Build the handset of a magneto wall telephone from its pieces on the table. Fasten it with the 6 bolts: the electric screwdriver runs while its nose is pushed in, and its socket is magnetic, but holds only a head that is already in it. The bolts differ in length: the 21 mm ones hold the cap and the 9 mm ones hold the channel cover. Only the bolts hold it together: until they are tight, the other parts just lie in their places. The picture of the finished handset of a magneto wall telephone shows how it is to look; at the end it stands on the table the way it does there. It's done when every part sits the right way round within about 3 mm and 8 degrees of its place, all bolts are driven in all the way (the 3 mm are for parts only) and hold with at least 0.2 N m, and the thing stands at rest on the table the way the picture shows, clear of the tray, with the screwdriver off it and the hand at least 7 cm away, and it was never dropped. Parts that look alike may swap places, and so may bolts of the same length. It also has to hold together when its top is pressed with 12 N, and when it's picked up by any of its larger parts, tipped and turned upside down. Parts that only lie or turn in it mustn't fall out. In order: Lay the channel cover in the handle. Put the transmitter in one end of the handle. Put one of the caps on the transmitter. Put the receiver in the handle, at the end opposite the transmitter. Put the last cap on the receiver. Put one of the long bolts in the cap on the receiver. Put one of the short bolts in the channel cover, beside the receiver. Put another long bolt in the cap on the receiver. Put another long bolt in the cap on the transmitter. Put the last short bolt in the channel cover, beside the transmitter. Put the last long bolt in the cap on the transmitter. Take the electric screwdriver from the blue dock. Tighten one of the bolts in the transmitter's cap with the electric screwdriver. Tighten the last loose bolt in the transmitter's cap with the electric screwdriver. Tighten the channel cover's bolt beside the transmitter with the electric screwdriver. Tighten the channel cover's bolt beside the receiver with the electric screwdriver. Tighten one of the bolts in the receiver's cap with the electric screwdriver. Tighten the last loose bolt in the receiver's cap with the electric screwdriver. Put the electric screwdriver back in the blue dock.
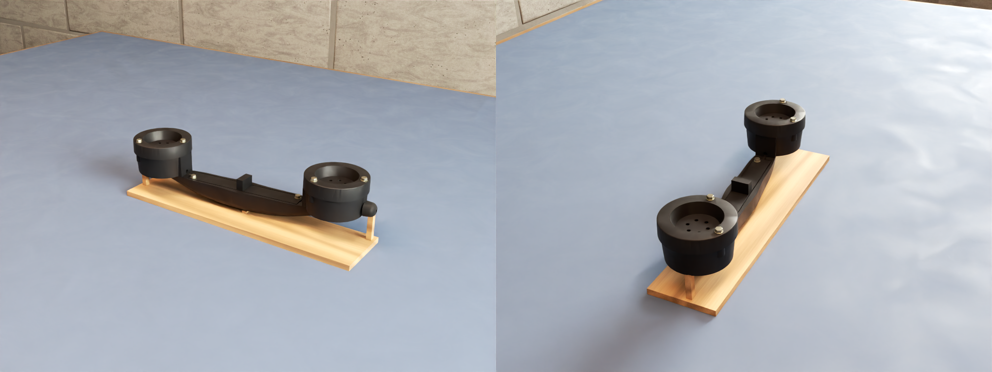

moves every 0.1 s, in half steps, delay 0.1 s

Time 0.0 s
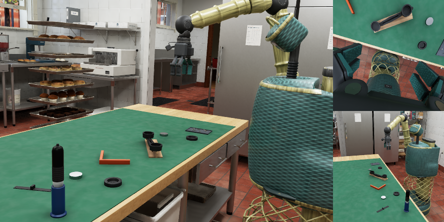C511 R521529644500600500546500589112e632438675

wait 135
B500500501
R499500494 B500500507
R496500484500496500500 B500500517
R491500471500494500500 B500500528
R488500461500492500500 B500500538
R491500459500490500500 B500500547
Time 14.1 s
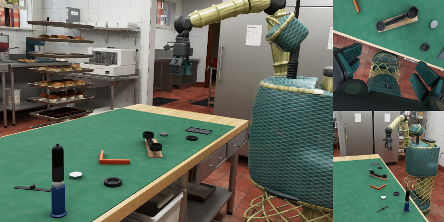C511 R518529632500600500537500593112e625438671

R495500460500492500500 B500500555
R496500462500492500500 B500500563
R498500464500492500500 B500500569
R501500470500494500500 B500500573
R503500478500496500500 B500500576
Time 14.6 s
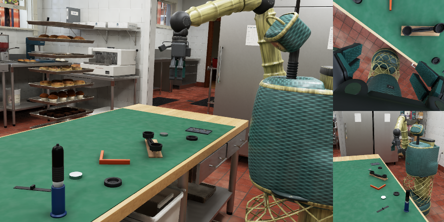C511 R516529590501600500507500600112e607439658

R503500484500496502500 B500500578
R504500487 B500500579
B500500577
R500498500 B500500574
R496498509 B500500570
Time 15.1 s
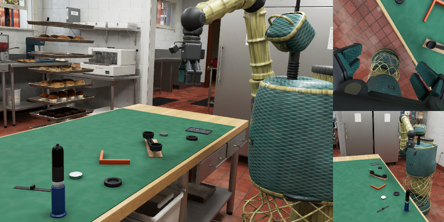C511 R528529548500600500475500597112e594439642

R492500514500502500500 B500500564
R491500518500506500500 B500500557
R490500522500506500500 B500500548
R485500526500506500500 B500500539
R480500530500508500500 B500500530
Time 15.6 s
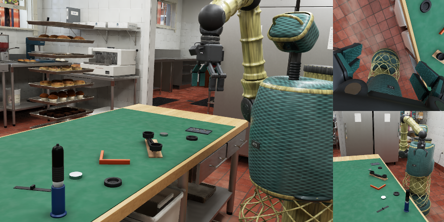C511 R540529527500600500458500591112e587438632

R477498533500508500500 B500500520
R478498534500508500500e490498526 B500500509
R477500533500508500500
R480500530499508499500
R488500519500506500500
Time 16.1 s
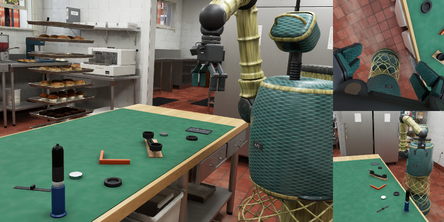C511 R538529531500600500460500592112e585438637

R495500509
hold
hold
hold
hold
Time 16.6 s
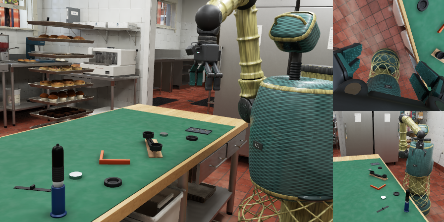C511 R536529533500600500462500593112e585437637

hold
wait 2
E488500
E463500
E429500
E398500
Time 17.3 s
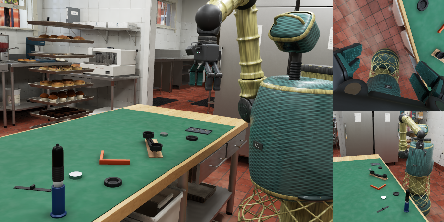C511 R536529533500600500462500593112e585437637

E380500
E379500
E395500
E426500
hold
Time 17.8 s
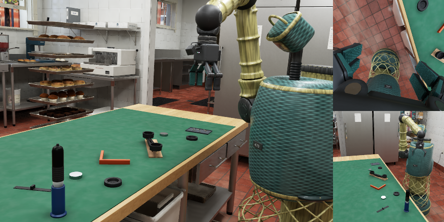C511 R536529533500600500462500593112e585437637

hold
hold
hold
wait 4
R498500500
R488500498500498500500e472506509
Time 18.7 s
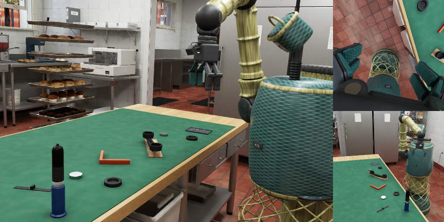C511 R536529533500600500462500593112e585437637

R472500499500494500500e439514518
R442504498500490500500e395528526
R420508497500486500500e365544527
R406516495500484500500e380548514
R400520495500482500497
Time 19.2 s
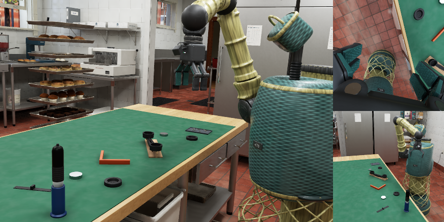C511 R519531532500600500453500588112e558446643

R404522495500482500500
R406526493500482500500
R404532495498482502500e435538486
R404534495498482502495
R406532497500482502500
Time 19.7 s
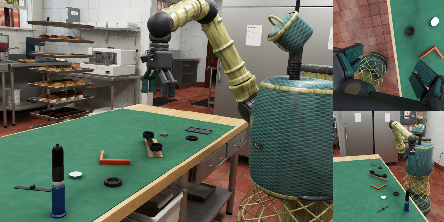C511 R492538531501600500438501579103e539457639

R408534495500482502500
R410540495500482502500e443548484
R410544497500484502500
R412548495500484500500
R414552491500482502500
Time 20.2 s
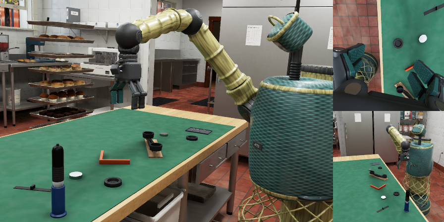C511 R467549530501600500426501567104e524471633

R418554491498482502500e449556478
R418552493498482502500
R418554495500482502500
R420556495500482502500
R420558493500482502500e457566473
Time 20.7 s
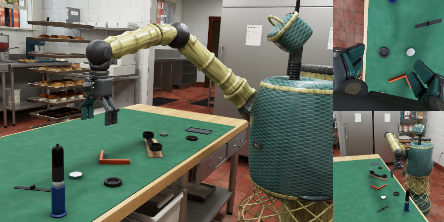C511 R444565528501600500415501553104e511487626

R420560493498482502500
R422562493498482502500
R422562495500482502500
R426564495500482502500
R428568493500482502500
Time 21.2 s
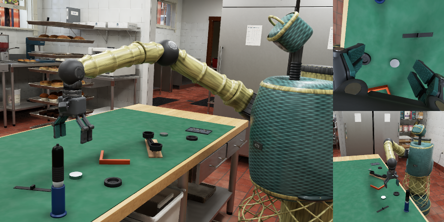C511 R422582527501600500408501538104e500508616

R428568493498482502500
R430566492498482502500
R432564496500482504500
R436562494500482504500
R452548494500486502500
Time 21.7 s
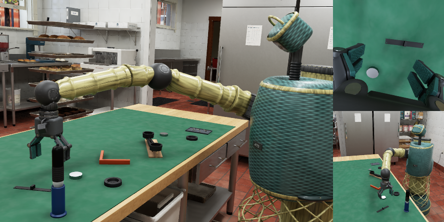C511 R402601527501600500402501522104e495534602

R470532491500492502500
R486512492
hold
hold
R500498498
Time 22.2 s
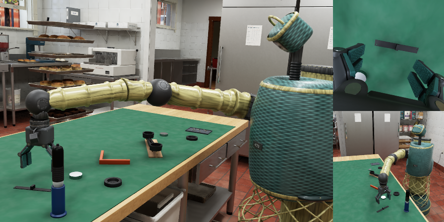C511 R398605526501600500402501519104e496544595

hold
hold
hold
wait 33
R500500500500500500492
R498504498
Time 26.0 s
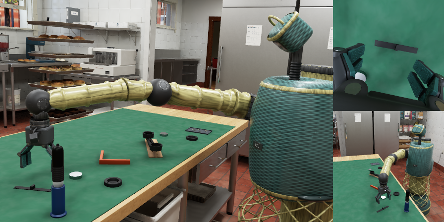C511 R398605526500600500402500519104e496544595

R496508496500498500470
R492514494
R488518492
R494516492500500502474
Re509526482
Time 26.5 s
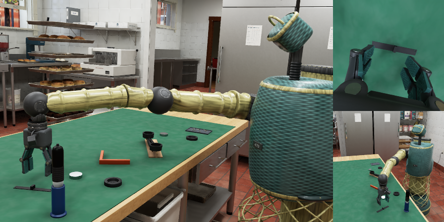C511 R396609524501600499402501518068e500557585

hold
R502500500500500500500
hold
hold
hold
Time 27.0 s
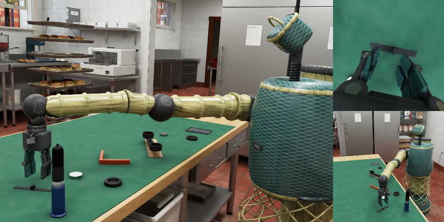C511 R396609524500600500402500518048e500558585

hold
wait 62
Re494488510
R502500502 B501500500
R504498504 B503500500
R506498504 B504500500
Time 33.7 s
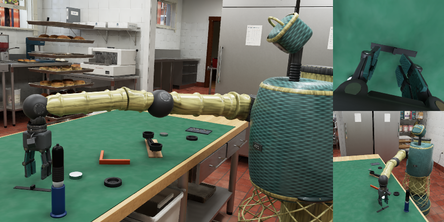C511 R396609524500600500402500518048e497552589

R510500502 B505500500
R514498506 B506500500
R514498508 B507500500
R516500507 B509500500
R516500505 B510500500
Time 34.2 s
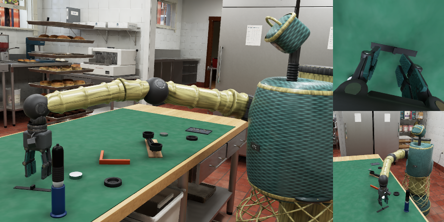C511 R396609524500600500402500518048e491541597

R518498507 B510500500
R522498509 B511500500
R520496509 B511500500
R520500507 B511500500
R522500509 B512500500
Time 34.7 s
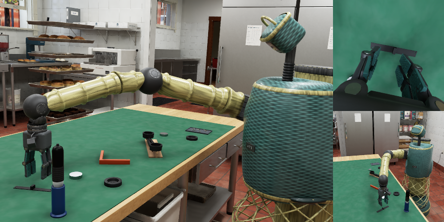C511 R396609524500600500402500518048e485532603

R522498509 B512500500
R522500507 B512500500
R522498507 B512500500
R520498509 B511500500
R518498507 B510500500
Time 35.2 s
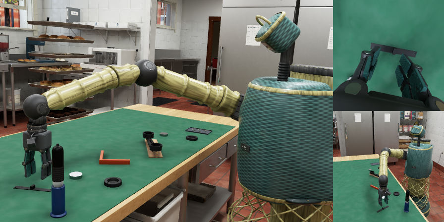C511 R396609524500600500402500518048e479524607

R518498507 B509500500
R516500507 B509500500
R514500506 B508500500
R512498504 B507500500
R512498504 B506500500
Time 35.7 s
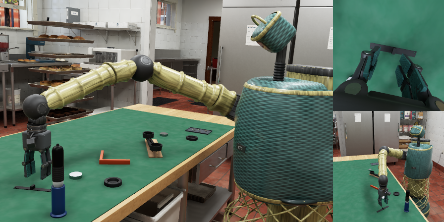C511 R396609524500600500402500518048e475520609

R508498504 B504500500
R506500502 B503500500
R504498500
hold
hold
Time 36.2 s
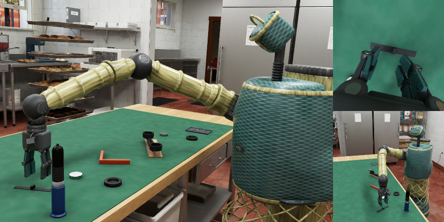C511 R396609524500600500402500518048e474519609

hold
hold
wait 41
R500500500500500500494
R498504496
R494512494500500500486
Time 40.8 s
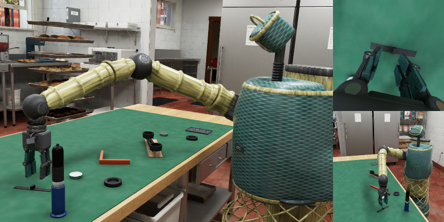C511 R395609524500600500402500518042e474519609

R490522490
R486532488500500500496
R488532488
R492528492
R496518498
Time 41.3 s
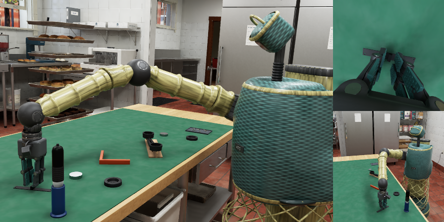C511 R392617521501600500402501518022e473526604

R500510500
hold
hold
R500500500
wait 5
R500500498500500500478
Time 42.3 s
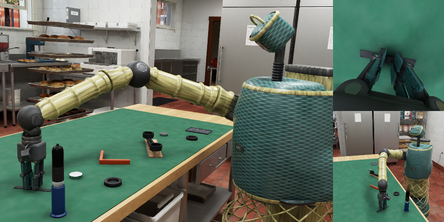C511 R392619521500600500402500518022e473527604

hold
hold
hold
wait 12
R502498500
R500490500
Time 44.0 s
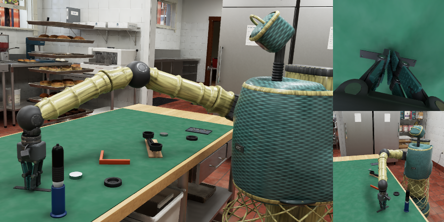C511 R392619521500600500402500518007e473527604

R500478502
R504466504500504500500
R508456510500508500500
R515460520500518500500
R519472529500528500500e505460534
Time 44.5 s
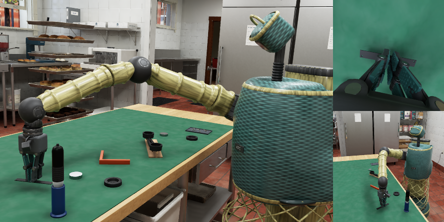C511 R394610523500600500403500525007e475520607

R523480535500532498500
R527482537500536498500
R529486537500536500500
R527488535502536500500
R527488533502536498500
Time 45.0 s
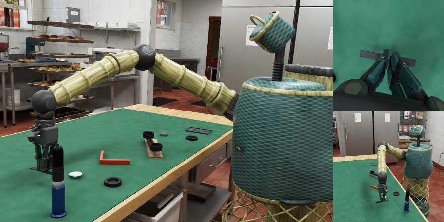C511 R401606533499600500417500556007e478507617

R527488535500536498500
R527488537500536500500e515462533
R527488537500536500500
R527488537500536498500
R527490537500536498500
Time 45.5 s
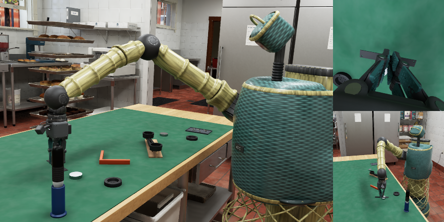C511 R409603543500600500441500581007e483496625

R527490537502536500500
R527490537502536500500
R529490539500536498500
R531492539500536498500
R529494539500536500500e525466519
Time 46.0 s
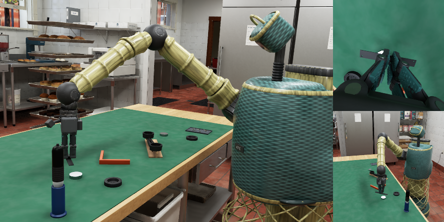C511 R416601554500600500472500596007e490485630

R527492537502536500500
R527492537500536500500
R527492539500536500500
R527494539500536498500
R527494539502536498500e526472511
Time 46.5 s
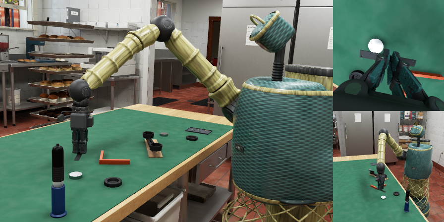C511 R424599565500600499507501600007e498476634

R527496539502536500500
R527494539500536500500
R527494537500536500500
R527494537500536500500
R529496535502536498500
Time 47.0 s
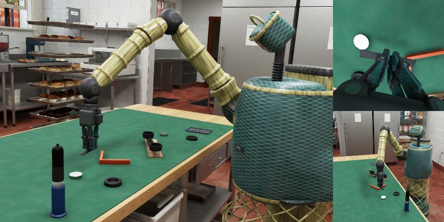C511 R431598576500600499541501591007e506467636

R529496535502536498500e528476503
R529498537500536500500
R529498539500536500500
R531494537500536500500
R529494537502536500500
